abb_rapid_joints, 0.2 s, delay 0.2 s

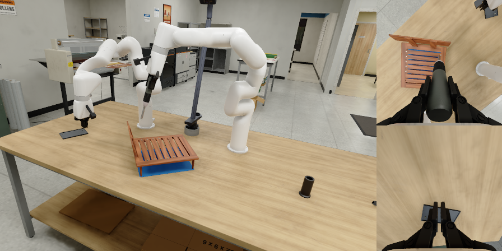R joints 66 -27 -86 137 -43 52 -69, 433 -498 113, -2 -9 -100, 98 -21 -1, 5. L joints -51 15 114 100 -17 71 24, 369 -82 395, 16 -23 -96, -66 -75 7, 32. Camera 1315 540 646, -85 -37 -38, -42 91 5
T_ROB_R: MoveAbsJ [66.4,-27.3,-86.3,137.4,-42.6,52.5,-68.5], vmax, fine, tool0;
T_ROB_R: g_MoveTo 5.3;
T_ROB_L: MoveAbsJ [-50.6,15.4,113.5,99.6,-17.0,71.1,24.4], vmax, fine, tool0;
T_ROB_L: g_MoveTo 31.5;

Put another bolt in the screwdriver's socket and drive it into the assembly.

T_ROB_R: MoveAbsJ [57.7,-20.1,-88.8,141.5,-49.4,48.7,-61.1], vmax, fine, tool0;
T_ROB_R: g_MoveTo 7.7;
T_ROB_L: MoveAbsJ [-53.4,17.0,120.2,104.2,-17.0,80.1,36.8], vmax, fine, tool0;
T_ROB_L: g_MoveTo 0.0;
